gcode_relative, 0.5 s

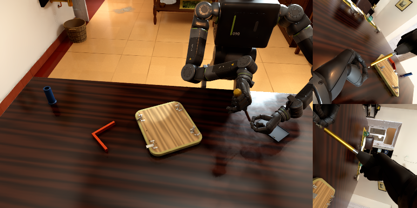R 549 -104 230, 47 -70 -54, 85 52 7, 0, tips 16 58 117, 24 47 123, 5 41 119, -10 39 73, -22 37 70. L 499 17 106, -18 -96 -23, -97 14 20, 0, tips 18 -40 105, 19 -52 109, 7 -44 65, -10 -42 58, -22 -41 53. Base. Camera 1300 -330 943, -73 -8 -68, -11 99 -1

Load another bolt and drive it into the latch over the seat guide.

T1 M100 (thumb) 1.5 0.5 -0.8
T2 G91 G1 X0.0 Y0.0 Z0.0 A0.0 B0.0 C0.0 S0.4
T2 M100 (thumb) -0.6 0.9 0.5
T2 M100 (index) 0.9 1.0 -1.0
